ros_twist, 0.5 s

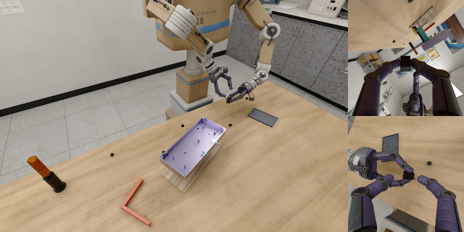R 363 -19 174, 49 41 -77, 26 -91 -32, 45, tips 0 -31 146, 0 30 147. L 380 4 115, 5 -95 -30, 84 -12 52, 14, tips 0 15 146, 0 -16 146. Base. Camera 911 -650 717, -65 35 -68, 49 87 -2

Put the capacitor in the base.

right_twist: {linear: {x: 0.000, y: 0.001, z: 0.000}, angular: {x: 0.00, y: 0.00, z: 0.00}}
right_gripper: {position: 0.046}
right_thumb: {thumb_x: 0.000, thumb_y: 0.000, thumb_z: 0.000}
right_index: {index_x: 0.000, index_y: 0.000, index_z: 0.000}
left_twist: {linear: {x: 0.016, y: 0.010, z: 0.031}, angular: {x: -0.02, y: -1.33, z: -0.58}}
left_gripper: {position: 0.000}
left_thumb: {thumb_x: 0.000, thumb_y: 0.000, thumb_z: 0.000}
left_index: {index_x: 0.000, index_y: 0.000, index_z: 0.000}
cmd_vel: {linear: {x: 0.000, y: 0.000}, angular: {z: 0.000}}
